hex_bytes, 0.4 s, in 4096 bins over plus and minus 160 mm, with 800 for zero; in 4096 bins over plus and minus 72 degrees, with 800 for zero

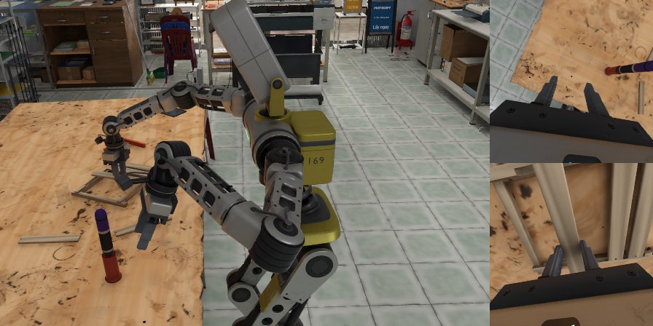R -493 847 1502, 1 100 0, 31 0 95, 33. L -245 616 818, -41 91 -11, -28 -1 96, 52. Base. Camera 1664, -1 47 88, 100 2 0

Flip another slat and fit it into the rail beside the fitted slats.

77DA818007F980487BCA78C99B786A7D57FF87B8728007FF81B
